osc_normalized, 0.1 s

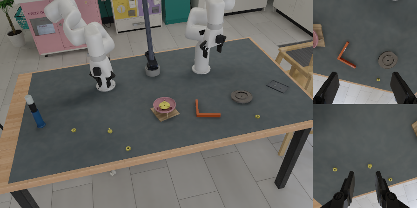R 372 -321 249, 0 0 -100, 41 91 0, 38. L 341 277 301, -1 0 -100, -32 95 0, 89. Camera 1552 -256 1082, -74 13 -66, 22 97 -6

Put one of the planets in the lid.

[0.022, -0.107, -0.079, 0.001, -0.004, -0.100, 0.14, -0.007, 0.036, -0.054, 0.000, 0.000, 0.000, -1.00]
